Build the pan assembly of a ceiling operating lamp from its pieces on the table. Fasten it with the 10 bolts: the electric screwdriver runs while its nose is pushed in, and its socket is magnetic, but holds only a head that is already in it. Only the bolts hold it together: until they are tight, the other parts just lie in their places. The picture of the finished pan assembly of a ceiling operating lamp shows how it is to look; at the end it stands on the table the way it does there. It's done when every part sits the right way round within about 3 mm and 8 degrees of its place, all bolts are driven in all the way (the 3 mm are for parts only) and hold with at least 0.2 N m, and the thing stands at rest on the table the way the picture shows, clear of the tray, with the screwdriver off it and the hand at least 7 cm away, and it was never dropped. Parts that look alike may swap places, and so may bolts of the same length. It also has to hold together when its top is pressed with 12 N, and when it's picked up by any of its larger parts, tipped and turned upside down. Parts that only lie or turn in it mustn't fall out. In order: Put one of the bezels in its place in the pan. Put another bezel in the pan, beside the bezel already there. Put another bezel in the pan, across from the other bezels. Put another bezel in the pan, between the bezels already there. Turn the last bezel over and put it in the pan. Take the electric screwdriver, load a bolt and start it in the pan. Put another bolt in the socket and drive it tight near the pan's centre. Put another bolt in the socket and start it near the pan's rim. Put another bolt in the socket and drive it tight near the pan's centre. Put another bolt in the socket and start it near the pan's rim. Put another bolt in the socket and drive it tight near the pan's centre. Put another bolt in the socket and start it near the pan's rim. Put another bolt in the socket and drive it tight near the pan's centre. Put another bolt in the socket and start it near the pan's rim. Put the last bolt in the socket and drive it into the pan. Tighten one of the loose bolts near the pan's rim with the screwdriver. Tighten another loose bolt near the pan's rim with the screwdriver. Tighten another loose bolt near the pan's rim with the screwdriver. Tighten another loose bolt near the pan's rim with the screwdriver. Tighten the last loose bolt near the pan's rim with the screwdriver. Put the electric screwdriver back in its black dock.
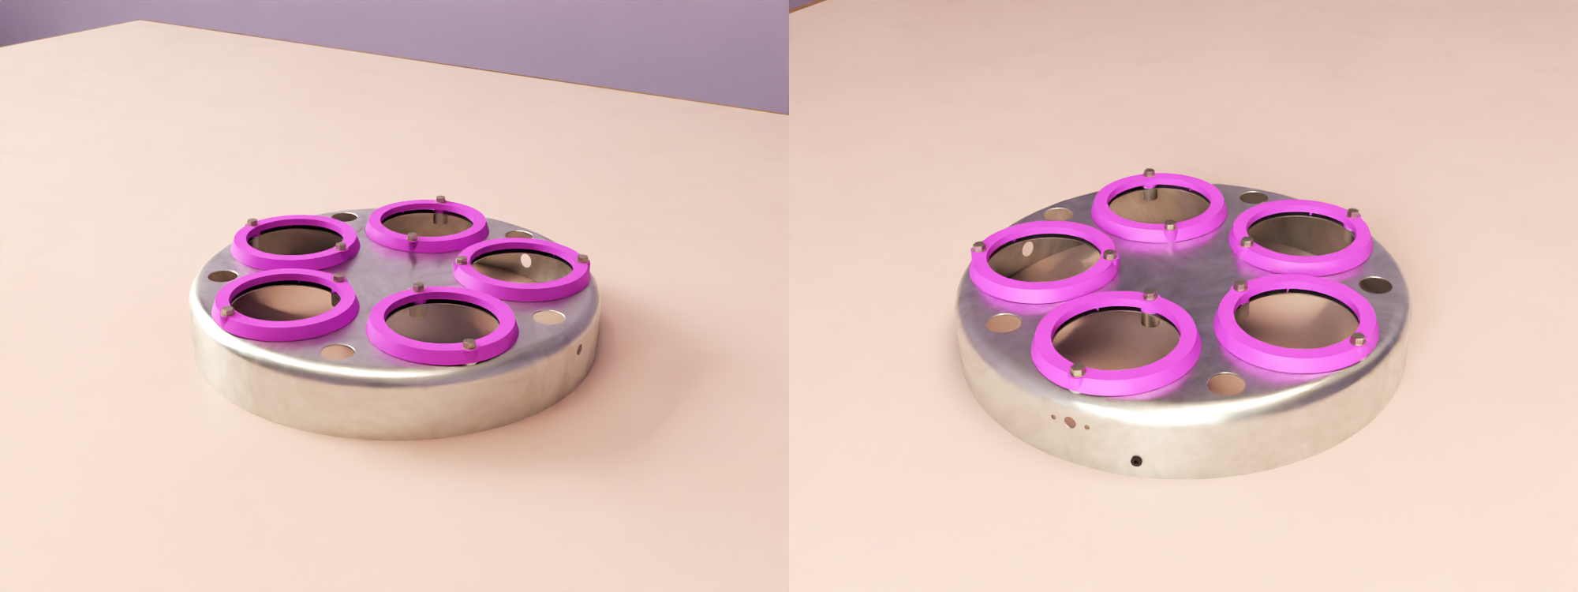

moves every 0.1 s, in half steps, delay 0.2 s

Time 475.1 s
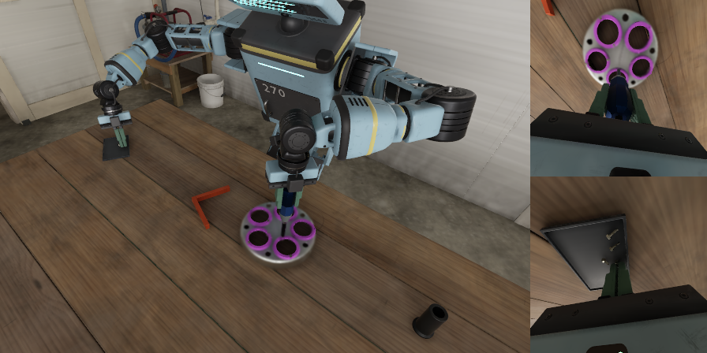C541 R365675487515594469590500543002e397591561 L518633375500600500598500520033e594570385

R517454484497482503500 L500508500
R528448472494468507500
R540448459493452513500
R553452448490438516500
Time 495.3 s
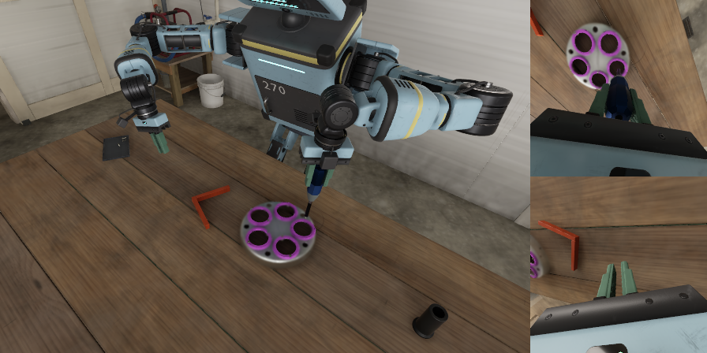C541 R417650449524596483420529552011e393586534 L538624384496600501599503511033e616570391

R409520563522584502500 L506516500
R407520563520584503500 L500510500
R407518563520584503500 L500504500
R409516563517584505500e505494528
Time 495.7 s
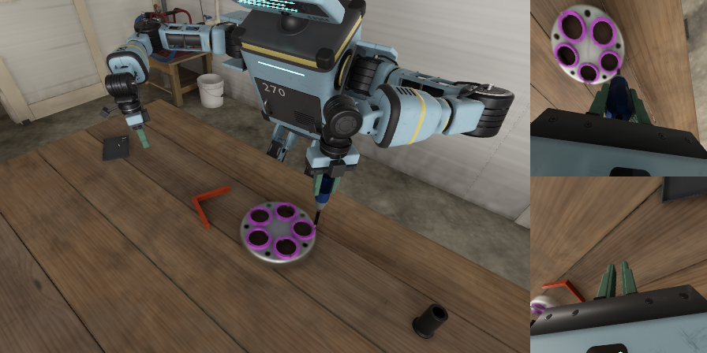C541 R397654463515598488468516594011e393586544 L542628383500600499598500520033e618572392

R412518560515584506500
R413518558513582507500
R422526554513572507500
R433526542508560508500
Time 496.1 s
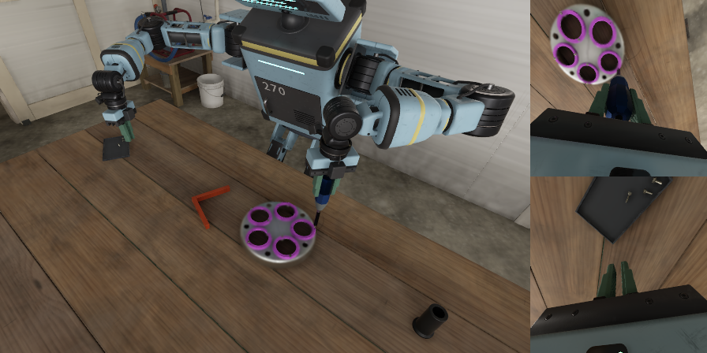C541 R377658476507600494531504595011e394585551 L542629383500600499598500519033e619571392

R450532532504546507500
R467538522503530505500 L500498500
R480538511501516502500
R493534504502506501500
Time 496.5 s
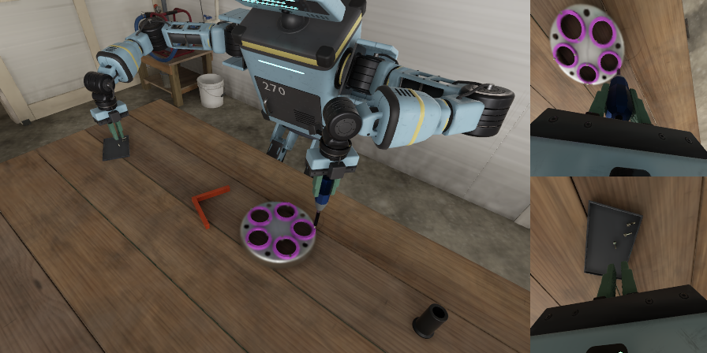C541 R363664486500600499570501571011e395587553 L542629383500600499598500519033e618571392

R499526502
R502518501
R500510500
hold
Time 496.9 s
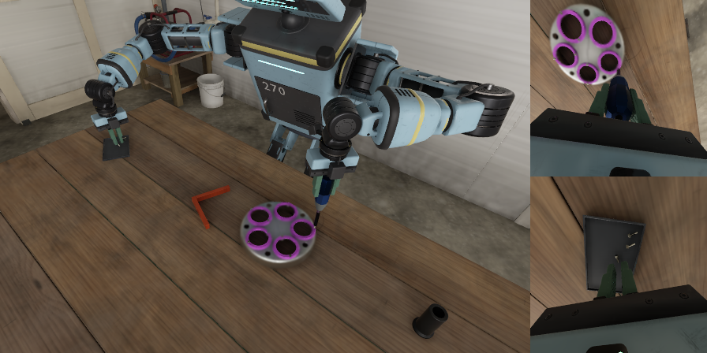C541 R360671488500600500575500566011e394590551 L542629383500600499598500519033e618571392

hold
hold
hold
hold
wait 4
